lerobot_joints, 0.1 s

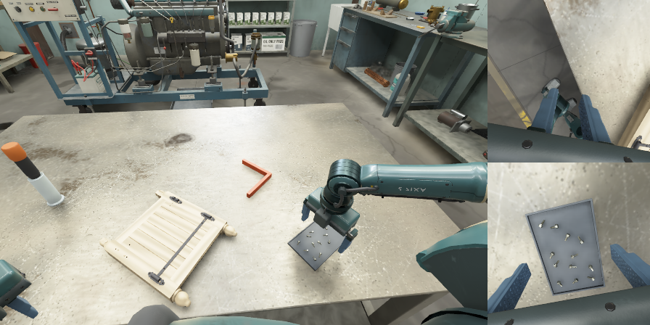R joints 55 74 -83 117 -114 71 118, 347 -342 47, 2 -3 -100, -95 -31 0, 110. L joints 93 72 -115 122 -101 71 91, 352 310 106, -1 -1 -100, 64 -77 0, 30. Torso joints 404. Base. Head -20 41. Camera 108 -29 580, 71 -26 -66, -34 -94 0
{"right_j1.pos": 54.8, "right_j2.pos": 74.5, "right_j3.pos": -83.3, "right_j4.pos": 117.1, "right_j5.pos": -113.6, "right_j6.pos": 71.3, "right_j7.pos": 118.0, "right_grip.pos": 100, "left_j1.pos": 92.8, "left_j2.pos": 72.3, "left_j3.pos": -114.7, "left_j4.pos": 121.7, "left_j5.pos": -100.6, "left_j6.pos": 71.1, "left_j7.pos": 90.8, "left_grip.pos": 27, "t1.pos": 403.7, "forward.pos": 0.0, "left.pos": 0.0, "turn_left.pos": 0.0, "pan.pos": -20.1, "tilt.pos": 41.0}

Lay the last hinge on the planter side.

{"right_j1.pos": 57.3, "right_j2.pos": 76.0, "right_j3.pos": -81.5, "right_j4.pos": 121.1, "right_j5.pos": -114.7, "right_j6.pos": 77.1, "right_j7.pos": 120.0, "right_grip.pos": 100, "left_j1.pos": 92.9, "left_j2.pos": 72.2, "left_j3.pos": -114.7, "left_j4.pos": 121.7, "left_j5.pos": -100.5, "left_j6.pos": 71.2, "left_j7.pos": 90.8, "left_grip.pos": 27, "t1.pos": 403.7, "forward.pos": 0.1, "left.pos": 0.2, "turn_left.pos": 0.0, "pan.pos": -20.0, "tilt.pos": 41.0}
